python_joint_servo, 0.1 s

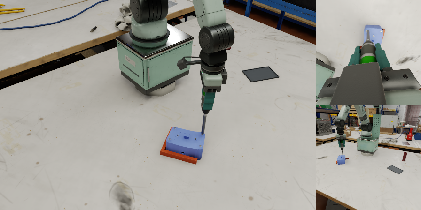R joints 13 28 2 118 -2 35 -62, 410 -115 217, 0 0 -100, 79 -61 0, 34. Camera 875 -688 816, -59 48 -65, 63 78 0
arm.servo_j([0.225, 0.486, 0.029, 2.053, -0.036, 0.604, -1.083])
arm.gripper.move(0.034)

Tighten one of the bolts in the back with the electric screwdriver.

arm.servo_j([0.221, 0.482, 0.029, 2.074, -0.038, 0.590, -1.079])
arm.gripper.move(0.000)
